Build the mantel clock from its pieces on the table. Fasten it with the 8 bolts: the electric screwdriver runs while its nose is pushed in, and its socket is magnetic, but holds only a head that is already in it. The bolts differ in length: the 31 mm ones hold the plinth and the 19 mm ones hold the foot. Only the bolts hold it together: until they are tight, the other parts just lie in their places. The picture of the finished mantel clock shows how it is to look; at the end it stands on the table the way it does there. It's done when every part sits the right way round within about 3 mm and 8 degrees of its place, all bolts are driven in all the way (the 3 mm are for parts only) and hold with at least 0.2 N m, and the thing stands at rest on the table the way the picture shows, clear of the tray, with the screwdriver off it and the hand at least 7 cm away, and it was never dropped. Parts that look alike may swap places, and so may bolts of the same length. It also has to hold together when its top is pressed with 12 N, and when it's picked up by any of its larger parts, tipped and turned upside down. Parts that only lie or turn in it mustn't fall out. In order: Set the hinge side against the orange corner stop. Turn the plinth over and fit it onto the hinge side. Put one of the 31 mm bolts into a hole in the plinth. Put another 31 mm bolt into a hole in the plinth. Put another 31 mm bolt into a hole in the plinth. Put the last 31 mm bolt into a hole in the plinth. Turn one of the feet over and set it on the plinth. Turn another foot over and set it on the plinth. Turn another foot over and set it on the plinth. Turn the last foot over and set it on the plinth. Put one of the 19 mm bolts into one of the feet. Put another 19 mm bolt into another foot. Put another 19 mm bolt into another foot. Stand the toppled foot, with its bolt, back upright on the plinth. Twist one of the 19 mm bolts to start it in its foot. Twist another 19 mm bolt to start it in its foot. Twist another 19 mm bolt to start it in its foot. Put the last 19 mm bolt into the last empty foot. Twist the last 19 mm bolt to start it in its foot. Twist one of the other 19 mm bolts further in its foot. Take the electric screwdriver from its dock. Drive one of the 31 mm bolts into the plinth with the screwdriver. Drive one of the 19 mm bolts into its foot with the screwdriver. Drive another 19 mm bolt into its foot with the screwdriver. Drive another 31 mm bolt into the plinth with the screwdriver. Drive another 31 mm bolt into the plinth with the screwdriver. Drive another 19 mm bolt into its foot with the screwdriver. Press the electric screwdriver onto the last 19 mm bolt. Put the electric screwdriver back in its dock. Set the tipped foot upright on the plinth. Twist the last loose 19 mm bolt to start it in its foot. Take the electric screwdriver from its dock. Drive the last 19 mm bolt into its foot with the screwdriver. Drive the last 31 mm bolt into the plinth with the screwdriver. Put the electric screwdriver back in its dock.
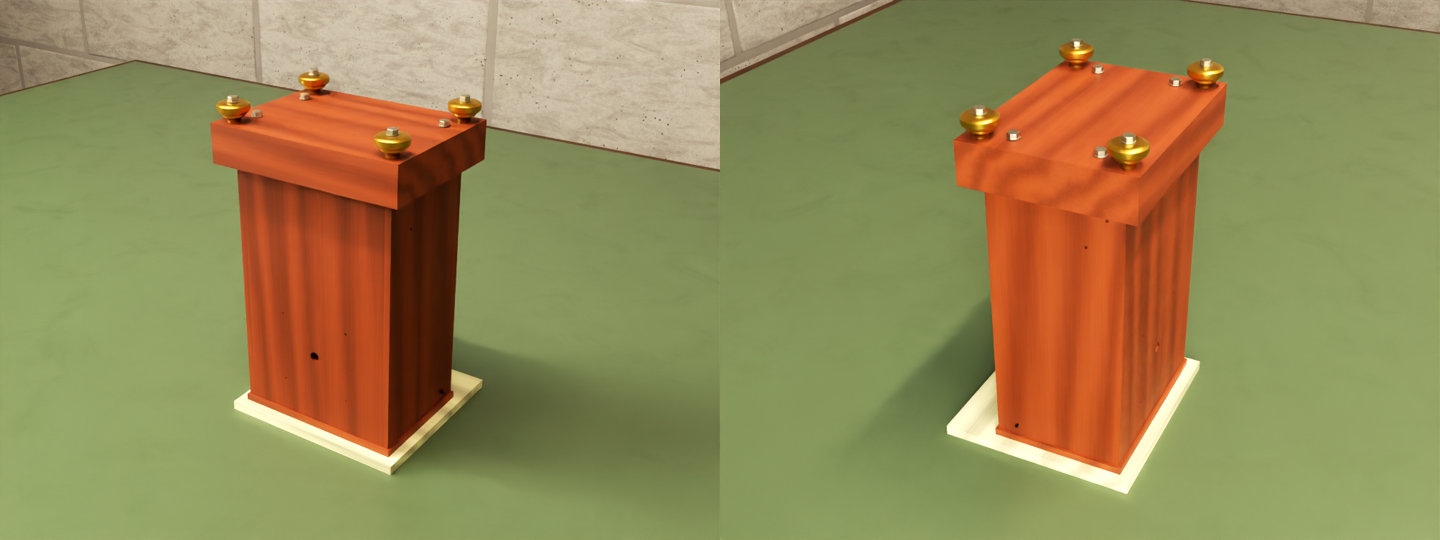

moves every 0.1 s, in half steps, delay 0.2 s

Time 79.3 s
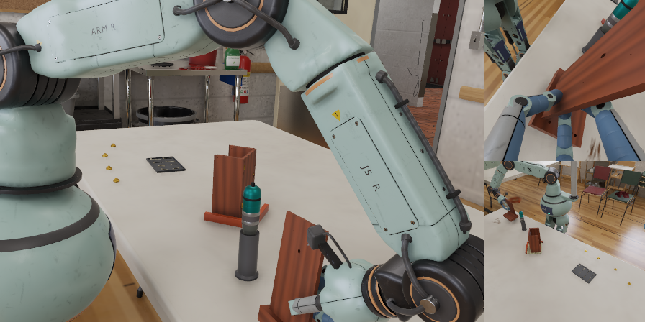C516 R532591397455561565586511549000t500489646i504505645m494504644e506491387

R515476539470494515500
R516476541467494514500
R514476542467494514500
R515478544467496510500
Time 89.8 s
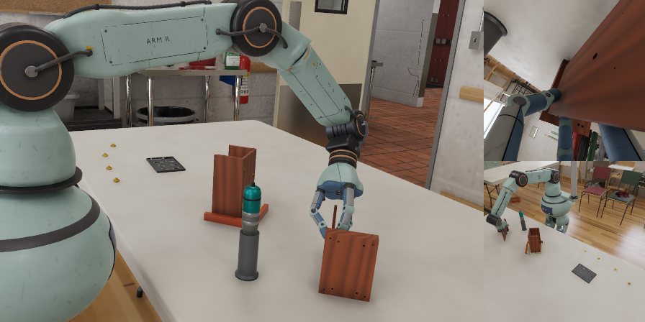C516 R555598463484570431597496474007t500485646i507506646m492507645e504502471

Rt500497500m493502501
Rt500496500i508503500m492503501
Rt500490500i512506501m488506501
hold
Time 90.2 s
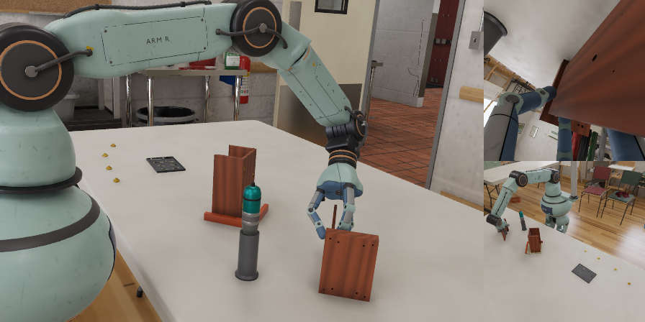C516 R554598463484570431597496474023t500479646i516510646m484510646e504502472

hold
Rm496502500
hold
R500498500t500497500i502501499m497502500
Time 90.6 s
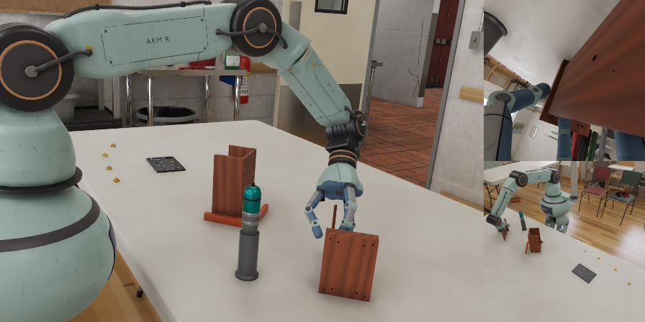C516 R554598463484570431597496474045t500470646i526515647m474515646e504502472

R502484499
R502466499i502501500
R500450500
R500444500
R499464498
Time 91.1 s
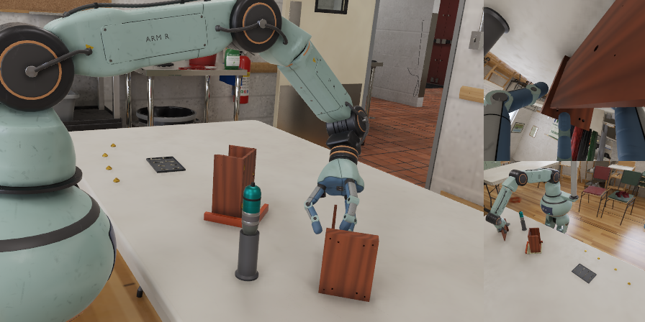C516 R555593463484570431597496474050t500467646i528516646m471517646e503496471

hold
hold
hold
hold
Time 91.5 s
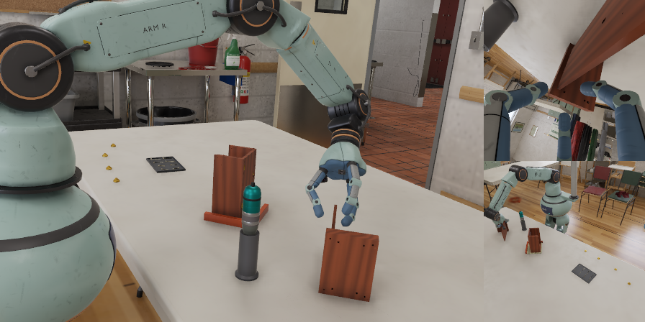C516 R555587463484570431597496474050t500467646i528516647m471517646e503493470

hold
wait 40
R502492499
R503474497503502501500
R505468491508508503500t500495500i504503500m496502500
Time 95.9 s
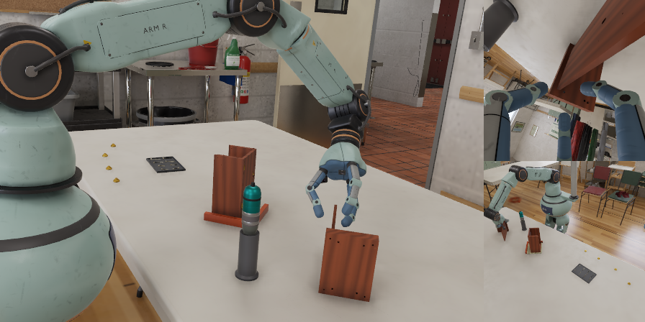C516 R555586463484570431597496474050t500467646i528516647m471517646e503493470

R510478483515516504500
R516490478519522505500t500491500i508505500m492504500
R520496476522526506500
R519500474525526507500t500491500i509505500m492505500
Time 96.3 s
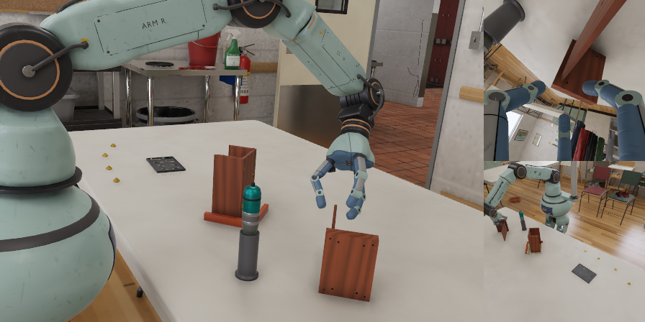C516 R557581460476576440593502464060t500461646i533519647m467519647e505490464

R519500472527526506500m494504500
R517500473526524504500t500491500i509504500m492505500
R517500473526524504500t500493500i506503500m493504500
R519500472526524504500t500491500i508504500m492505500
